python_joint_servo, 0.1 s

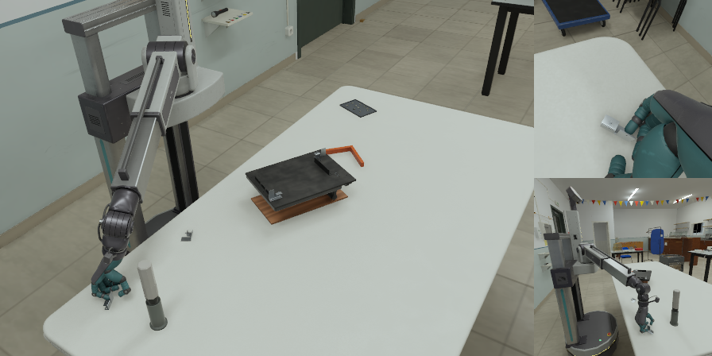R joints 60 75 262 -17 -63 103, 419 -696 5, 46 -4 -89, -79 -48 -39, 13, tips 17 24 104, 17 69 104, 7 36 87, -9 31 78, -18 32 70. Torso joints 675. Base. Camera 1387 -1254 1103, -49 66 -57, 82 57 -4
arm.servo_j([1.044, 1.309, 0.262, -0.300, -1.098, 1.792])
arm.gripper.move(0.013)
arm.move_thumb(0.017, 0.024, 0.104)
arm.move_index(0.017, 0.069, 0.104)
arm.move_middle(0.007, 0.036, 0.087)
arm.move_ring(-0.009, 0.031, 0.078)
arm.move_little(-0.018, 0.032, 0.070)
torso.move(0.675)
base.move(0.000, 0.000, 0.000)

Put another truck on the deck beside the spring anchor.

arm.servo_j([1.044, 1.319, 0.260, -0.297, -1.107, 1.788])
arm.gripper.move(0.014)
arm.move_index(0.018, 0.071, 0.106)
arm.move_middle(0.007, 0.036, 0.086)
arm.move_ring(-0.008, 0.031, 0.078)
arm.move_little(-0.018, 0.032, 0.071)
